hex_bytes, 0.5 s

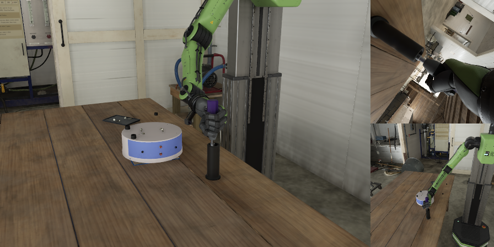R 59 331 967, -31 11 -94, 95 11 -30, 0, tips 34 65 102, 20 36 70, 6 36 69, -9 32 65. Base. Camera 508, 0 31 95, 100 1 0

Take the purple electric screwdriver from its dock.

3F980978F6267C17C0FFF8008008008008008008008008008037FA814800800800
